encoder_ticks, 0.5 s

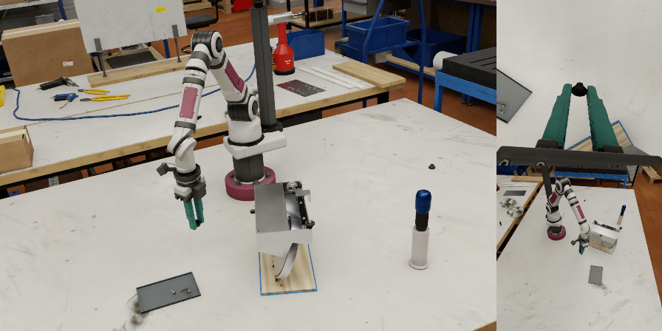R joints 43 31 108 -18 55 -87, 256 -253 97, -12 4 -99, -54 84 10, 21. Camera 1382 -471 818, -85 29 -45, 37 92 -10
2534,2404,3277,1838,2674,1057,21

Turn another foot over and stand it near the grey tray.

2650,2391,3345,2193,2610,690,0
